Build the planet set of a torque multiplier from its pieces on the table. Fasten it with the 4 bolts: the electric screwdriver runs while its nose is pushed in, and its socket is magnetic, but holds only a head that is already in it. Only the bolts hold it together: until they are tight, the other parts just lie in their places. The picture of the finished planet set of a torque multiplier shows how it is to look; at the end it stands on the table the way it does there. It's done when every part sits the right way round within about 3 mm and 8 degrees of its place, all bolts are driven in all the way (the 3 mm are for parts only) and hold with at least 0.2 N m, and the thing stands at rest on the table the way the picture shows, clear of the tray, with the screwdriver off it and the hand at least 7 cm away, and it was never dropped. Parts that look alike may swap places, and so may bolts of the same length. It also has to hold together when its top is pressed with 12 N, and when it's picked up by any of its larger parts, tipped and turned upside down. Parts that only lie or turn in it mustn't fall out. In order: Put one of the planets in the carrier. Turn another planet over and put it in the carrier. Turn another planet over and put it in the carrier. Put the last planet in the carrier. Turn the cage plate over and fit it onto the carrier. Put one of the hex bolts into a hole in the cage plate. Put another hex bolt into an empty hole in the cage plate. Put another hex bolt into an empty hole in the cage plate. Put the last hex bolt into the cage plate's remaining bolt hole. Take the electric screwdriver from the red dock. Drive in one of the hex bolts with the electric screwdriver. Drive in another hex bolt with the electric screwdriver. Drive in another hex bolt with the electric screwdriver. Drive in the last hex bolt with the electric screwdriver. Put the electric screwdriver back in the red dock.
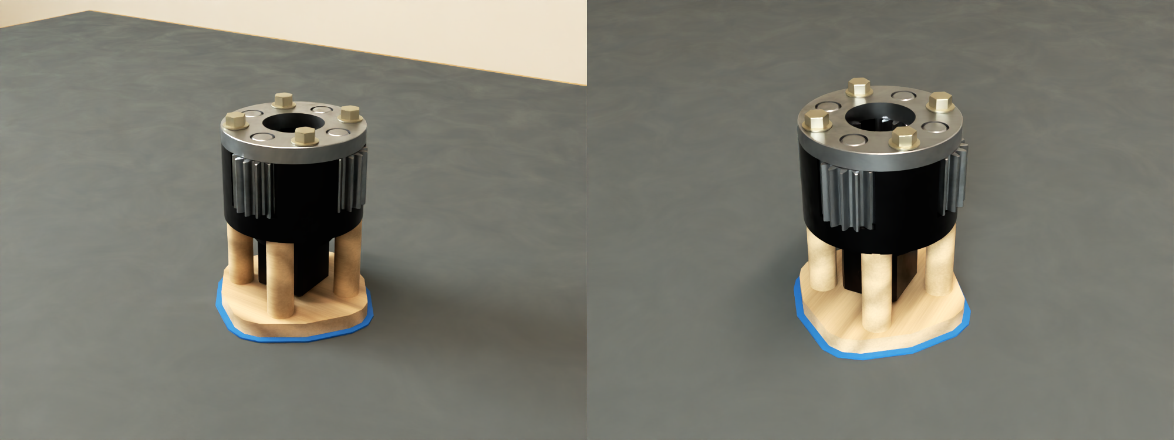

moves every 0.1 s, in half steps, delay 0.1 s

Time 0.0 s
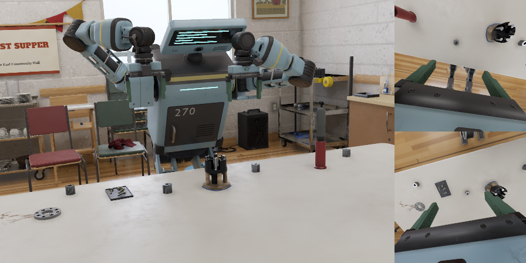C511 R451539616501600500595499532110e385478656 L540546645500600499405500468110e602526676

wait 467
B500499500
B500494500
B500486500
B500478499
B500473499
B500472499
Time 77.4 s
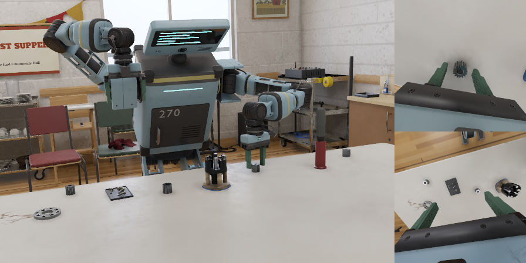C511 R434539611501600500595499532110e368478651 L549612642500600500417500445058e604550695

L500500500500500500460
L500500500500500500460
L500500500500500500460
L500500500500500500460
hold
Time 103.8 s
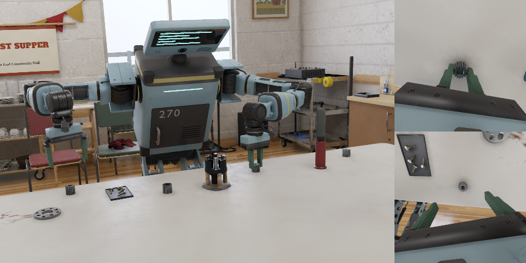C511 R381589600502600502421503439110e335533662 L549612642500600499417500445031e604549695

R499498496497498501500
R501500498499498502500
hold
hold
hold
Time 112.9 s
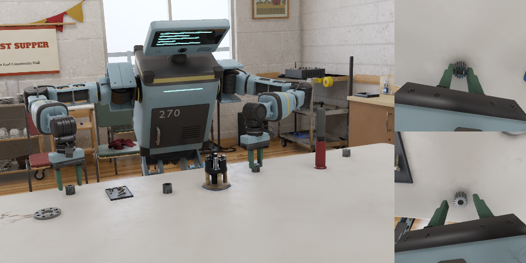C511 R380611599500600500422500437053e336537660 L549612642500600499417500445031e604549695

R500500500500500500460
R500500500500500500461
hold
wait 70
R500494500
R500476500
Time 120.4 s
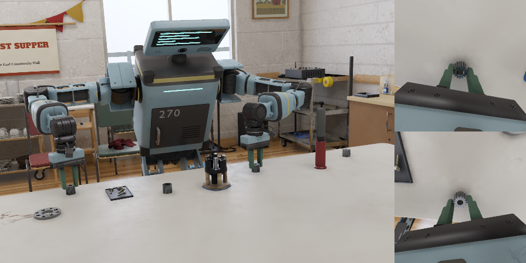C511 R380610599500600500422500437031e336537660 L549612642500600499417500445031e604549695

R507458498
R530442499500504500500
R557438500500510500500
R581450504500514500500
R593466506500516500500
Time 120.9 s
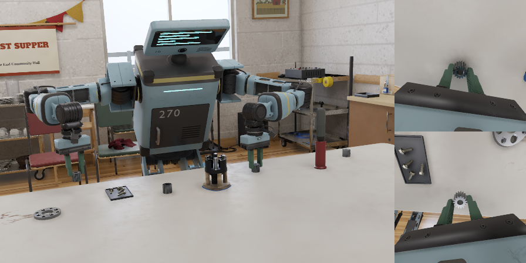C511 R391597599500600500418500442031e338540656 L549612642500600499417500445031e604549695

R595474505500516500500
R596474503500518500500e548540434
R598474503500518500500
R598472503501516498500
R599474502501516498500e570524435
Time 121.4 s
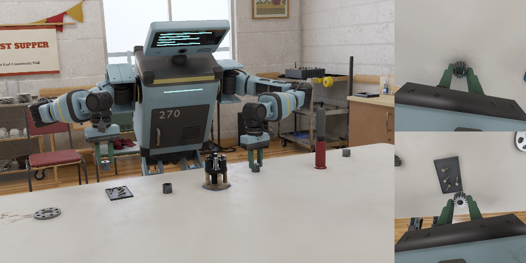C511 R418589601500600500410500456031e352551638 L549612642500600499417500445031e604550695

R599476502501516498500e572500436
R602476503500516500500e572478436
R602474505500516500500e575464439
R604470503501518498500e580458445
R602470503501518498500e582456452
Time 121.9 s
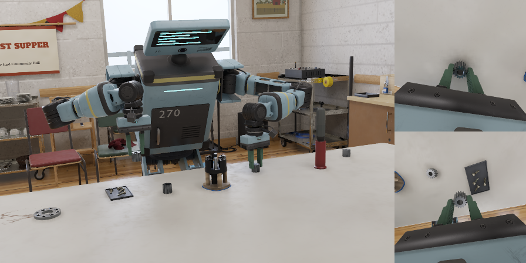C511 R446582601501600500404501471031e374545621 L549612642500600499417500445031e604549695

R596472503498516499500e584462459
R595474505498516499500e583460467
R597476505501516498500e585462472
R599478506501516498500
R600482504501518498500
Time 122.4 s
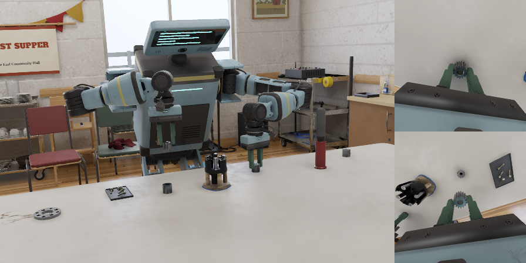C511 R470576602501600500401501485031e392537613 L549612642500600499417500445031e604549695

R601484502498518499500
R601494502498516499500
R594504502499514497500
R576518500499512497500
R551528500500508500500
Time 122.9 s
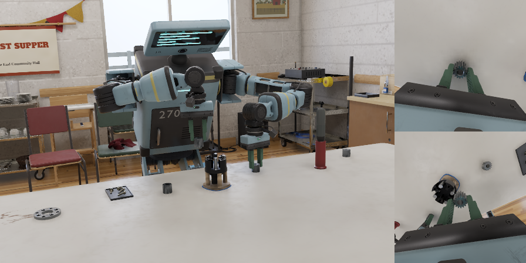C511 R499575603501600500400501502031e423534611 L549612642500600499417500445031e604550695

R525532500
R508530501
R500516500
hold
hold
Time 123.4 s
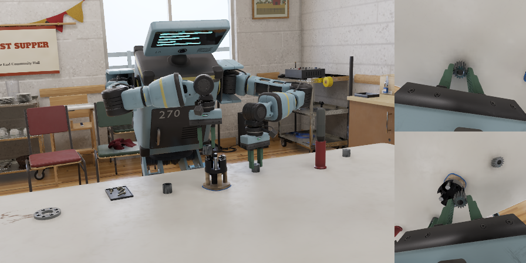C511 R502581603501600500400501503031e426537611 L549612642500600499417500445031e604550695

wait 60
R500502500
R499508502
R499512502499498497500
R500514500
R498518499500500500500
R500524500
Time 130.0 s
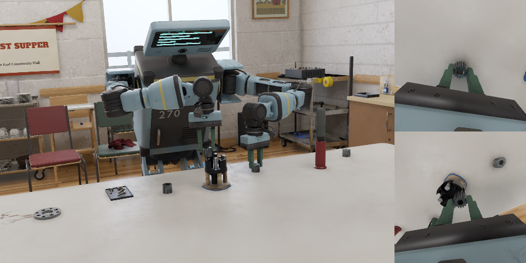C511 R502584604502600499400502502031e425539611 L549612642500600499417500445031e604550695

R500526500
R499526502
R499524502
R502522501
R502518501
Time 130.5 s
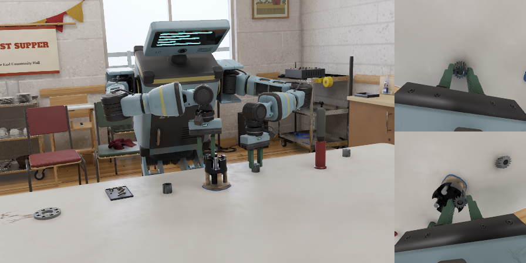C511 R502590604502600499400502503031e425542611 L549612642500600499417500445031e604550695

R500510500
hold
hold
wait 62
R500500500500500500514
R500500500500500500509
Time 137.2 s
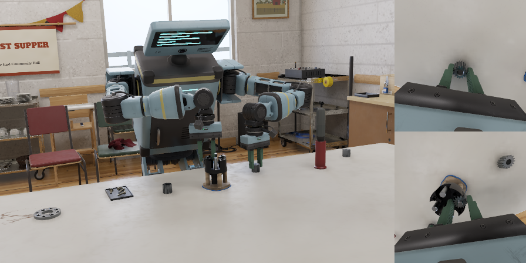C511 R502593604502600500400502503033e425544611 L549612642500600499417500445031e604550695

hold
hold
R500498500 L500498500
R502482501 L500480500
R500462500 L498460499499500502500
R495452503500498494500 L491450497499498510500
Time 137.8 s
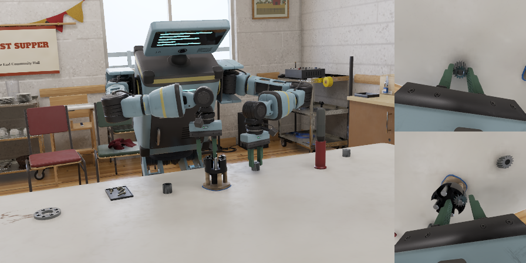C511 R502589604502600499400502503040e425542611 L549608642500600499417499445031e605548695

R492454506500494487504 L480450491496498520500
R494466504499492478500 L473458487493498527500
R499478504498490470500e444506498 L469466485493496533500
R501486504499488466500 L468468483492496535500
R499484504499486466500 L467466480490496537500
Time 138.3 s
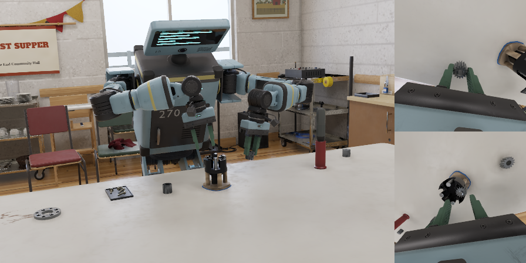C511 R501580605524597499403524494044e412541611 L542597638474596493422475443031e607546700

R496486505498486468500 L466468482492496537500
R498484506496488467500 L467464480492496537500
R498486506499488466504 L467464480492496535500
R496486507499486466500 L468464483490496535500
R496484507498486468500 L470464483490496535500
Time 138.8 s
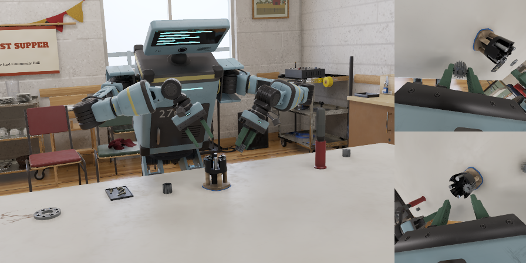C511 R500576606554584502417553482048e397549613 L532587633443581484438446444031e608550704

R497484509498488468500 L469462485492498537500
R495484509499488466500 L470462483492498537500
R493482508499486466500 L471462480490496535500e500516506
R493482508498486468500 L469460479490496535500
R496482507498488468505e461526521 L470462483492496535500
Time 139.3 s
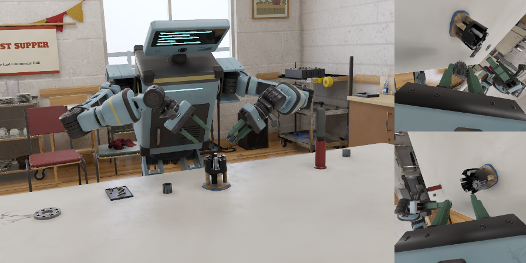C511 R499571609577564509441575472048e384558618 L524577628420556476462424448031e608555706

R495482509499488466500 L470462482492496537500
R493482508499486466500 L471460480492496537500
R491482508497486465497 L473460480492496535500
R493482508498488468500 L474460483490496535500
R493482508498488468500 L474462483490496535500
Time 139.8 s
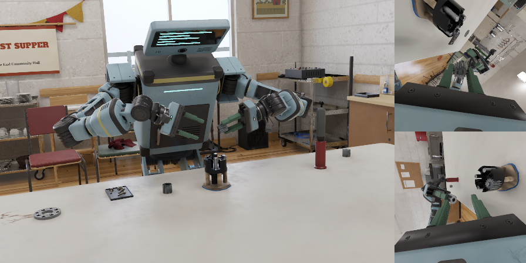C511 R497566611591537518471589465050e377567625 L516566623408524470492412454031e605565706

R495482509499488466500 L474466483492496535500
R495484509499486466500 L470472483494498530500
R497484509496486467500 L465476484496498520500e477526480
R497486508498488470500 L463484485496498511500
R499488508499490472500 L466492489
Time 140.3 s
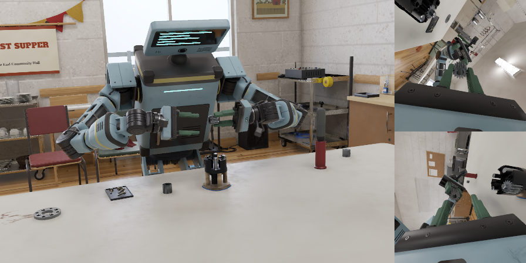C511 R495561613595508529504592461050e378580632 L507559619406500467514410459031e598574701

R513488513498494480500 L479498493
R526488517 L494500498
R532494517501498498500
R531498515
R519500506500500500500
